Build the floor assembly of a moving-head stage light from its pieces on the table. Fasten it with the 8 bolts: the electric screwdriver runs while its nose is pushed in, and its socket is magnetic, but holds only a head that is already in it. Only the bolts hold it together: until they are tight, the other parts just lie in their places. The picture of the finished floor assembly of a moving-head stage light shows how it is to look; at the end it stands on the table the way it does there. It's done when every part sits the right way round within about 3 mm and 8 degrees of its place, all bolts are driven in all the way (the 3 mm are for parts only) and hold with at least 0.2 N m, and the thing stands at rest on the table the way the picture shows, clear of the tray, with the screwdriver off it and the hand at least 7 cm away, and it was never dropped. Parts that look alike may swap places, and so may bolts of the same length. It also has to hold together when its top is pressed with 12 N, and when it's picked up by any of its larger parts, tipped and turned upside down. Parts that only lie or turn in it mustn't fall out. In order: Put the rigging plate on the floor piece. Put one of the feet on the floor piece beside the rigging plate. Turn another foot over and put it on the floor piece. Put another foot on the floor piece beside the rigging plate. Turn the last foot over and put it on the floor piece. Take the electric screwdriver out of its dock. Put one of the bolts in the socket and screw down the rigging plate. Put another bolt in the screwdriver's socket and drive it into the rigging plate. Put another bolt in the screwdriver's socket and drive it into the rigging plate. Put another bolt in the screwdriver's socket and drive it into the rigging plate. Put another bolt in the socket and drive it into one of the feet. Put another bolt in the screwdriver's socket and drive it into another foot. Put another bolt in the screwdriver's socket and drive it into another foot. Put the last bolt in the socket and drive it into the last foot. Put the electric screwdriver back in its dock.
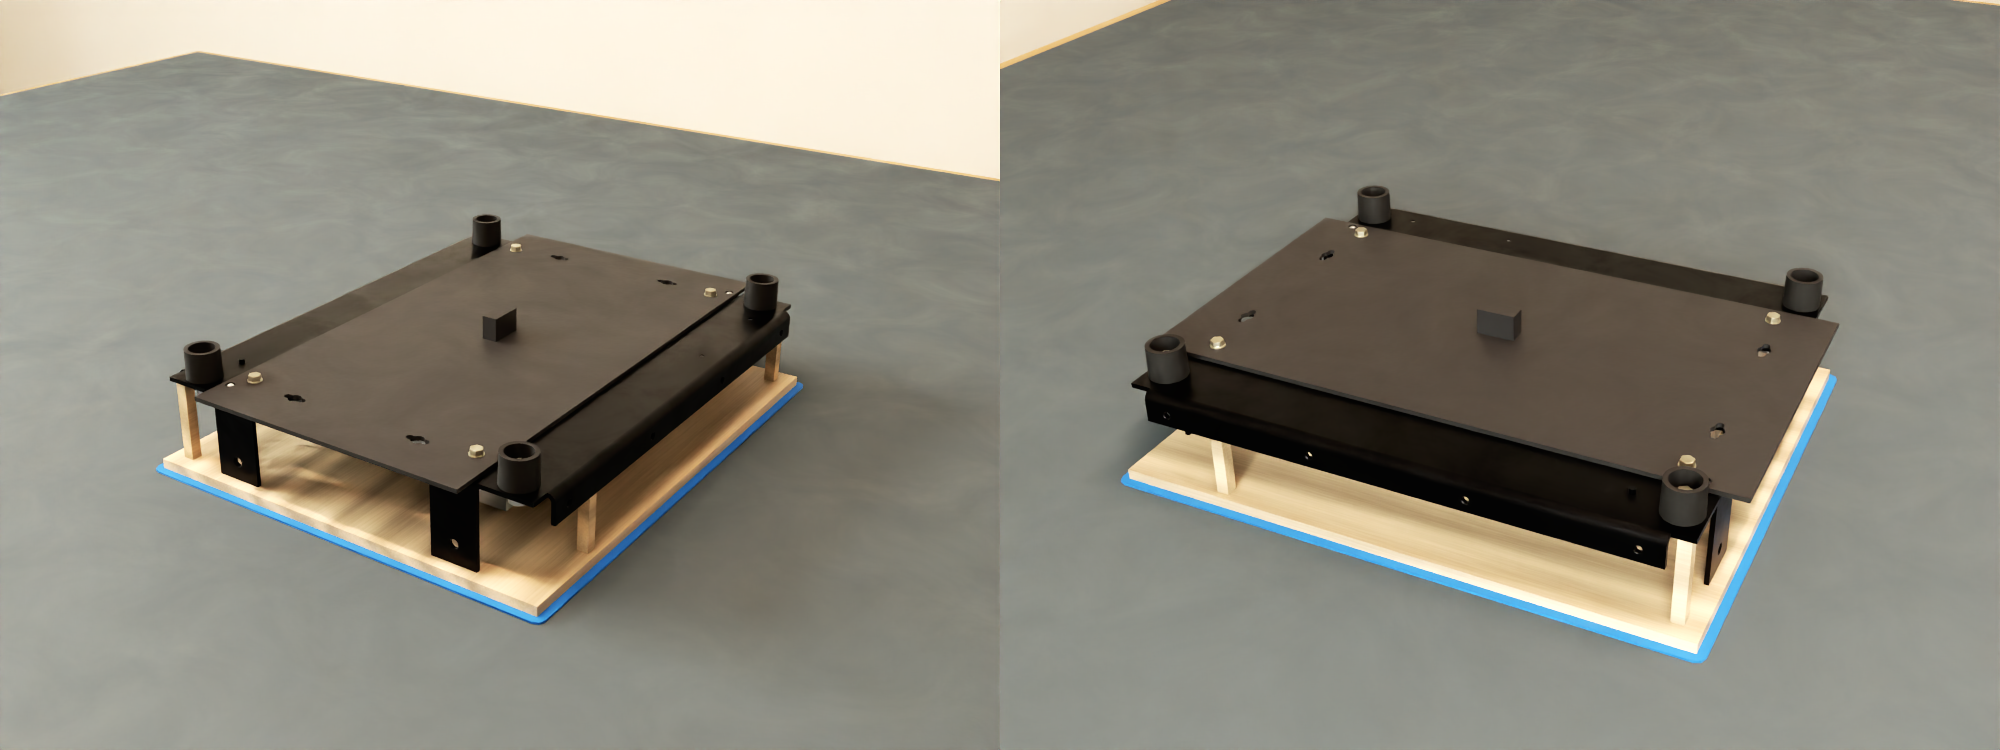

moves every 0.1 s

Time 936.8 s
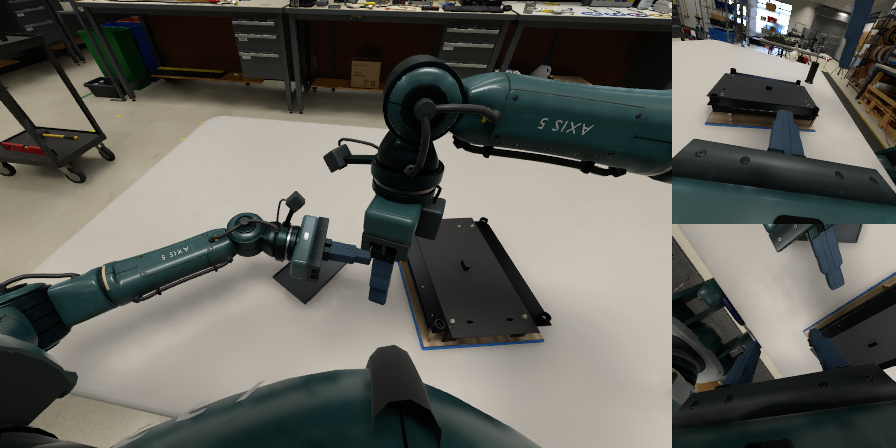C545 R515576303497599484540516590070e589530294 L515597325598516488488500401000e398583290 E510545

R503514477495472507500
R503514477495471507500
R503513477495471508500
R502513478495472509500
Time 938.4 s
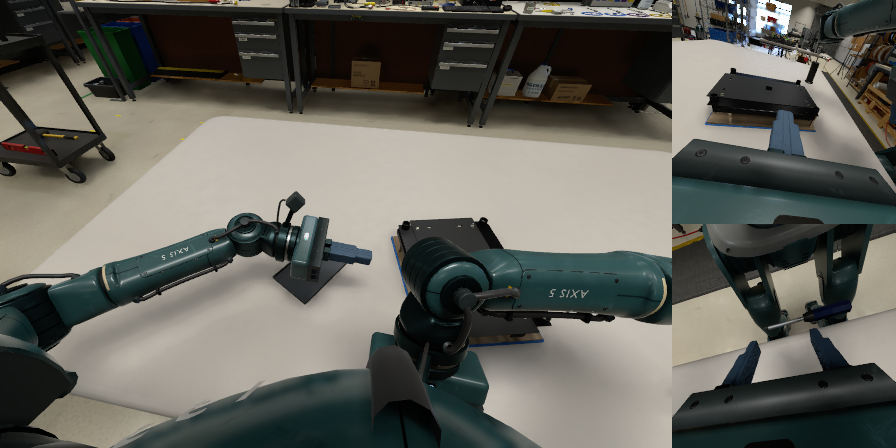C546 R518602259491587451402502521070e598563285 L515597325598516488488500401000e398583290 E510545

R501502495
hold
hold
hold
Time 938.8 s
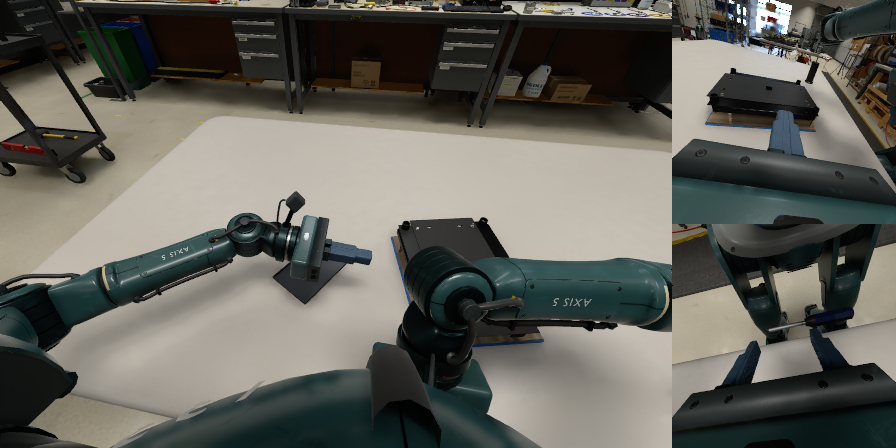C546 R518602258491586450402500518070e598564284 L515597325598516488488500401000e398583290 E510545

hold
hold
hold
hold
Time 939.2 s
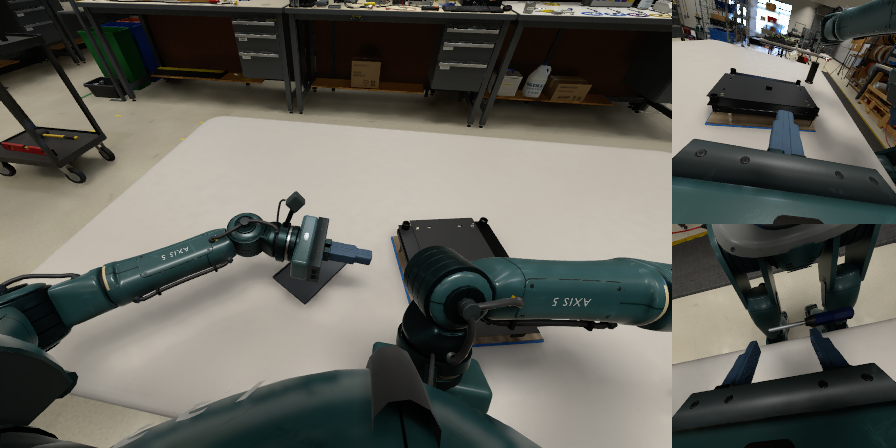C546 R518602258491586450402500519070e598564284 L515597325598516488488500401000e398583290 E510545

hold
hold
hold
hold
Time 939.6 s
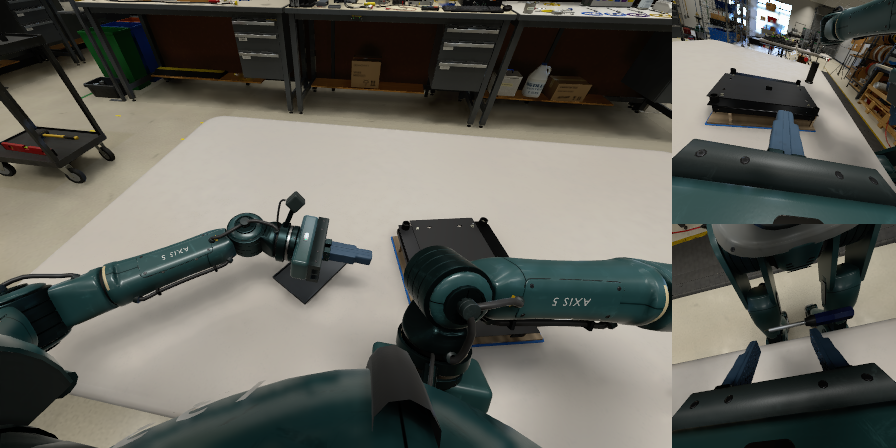C546 R518602258491586450402500519070e598564284 L515597325598516488488500401000e398583290 E510545

hold
hold
hold
hold
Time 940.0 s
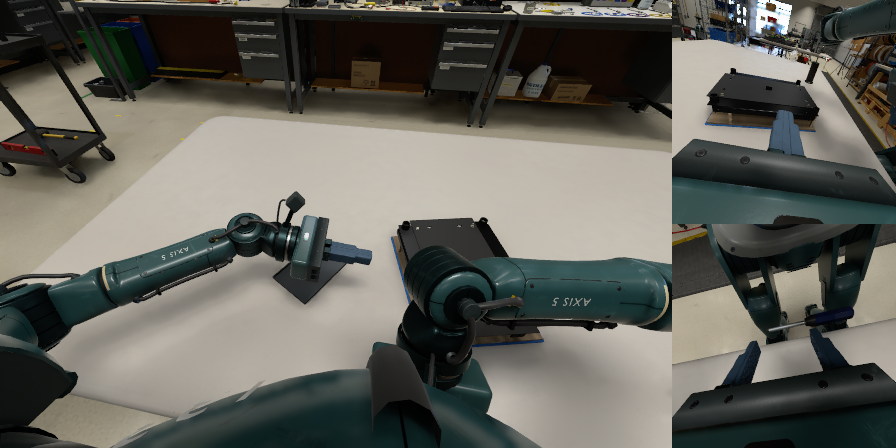C546 R518602258491586450402500519070e598564284 L515597325598516488488500401000e398583290 E510545

hold
hold
hold
hold
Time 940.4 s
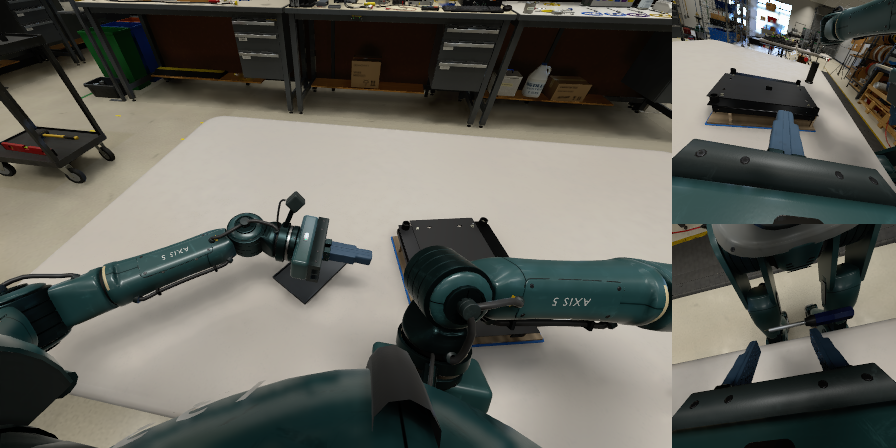C546 R518602258491586450402500519070e598564284 L515597325598516488488500401000e398583290 E510545

hold
hold
hold
hold
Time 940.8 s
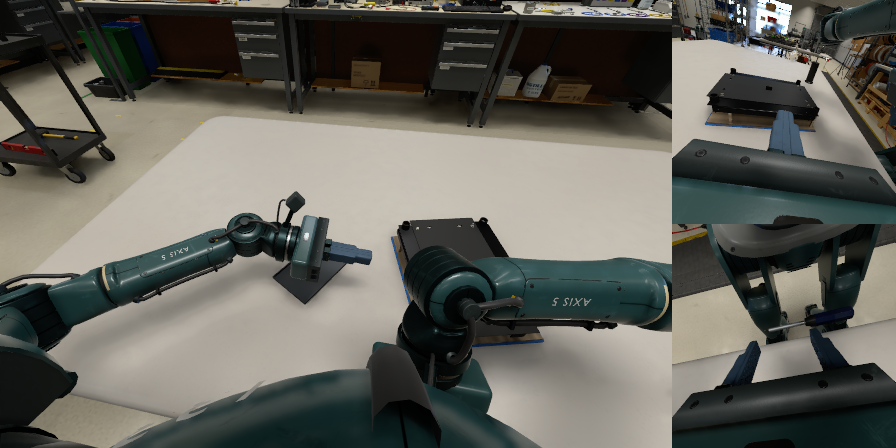C546 R518602258491586450402500519070e598564284 L515597325598516488488500401000e398583290 E510545

hold
hold
hold
hold
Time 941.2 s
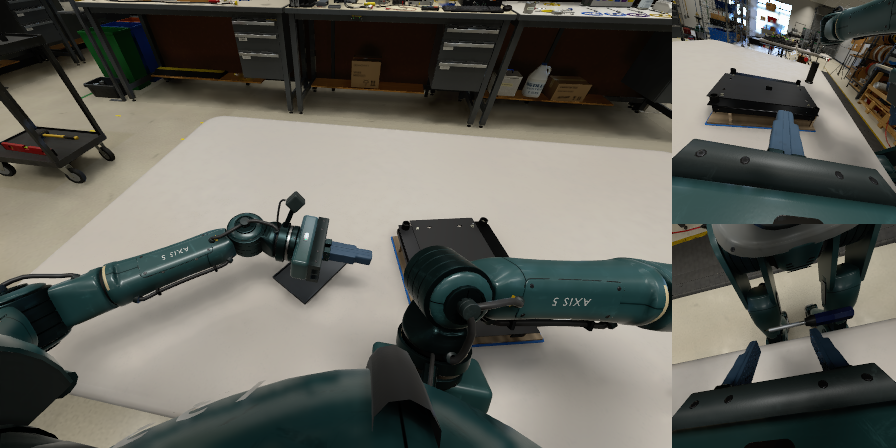C546 R518602258491586450402500519070e598564284 L515597325598516488488500401000e398583290 E510545

hold
hold
hold
hold
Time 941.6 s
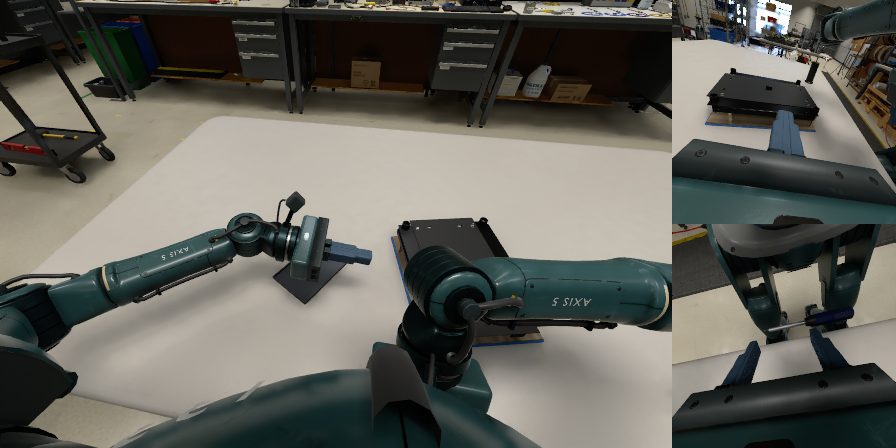C546 R518602258491586450402500519070e598564284 L515597325598516488488500401000e398583290 E510545

hold
hold
hold
hold
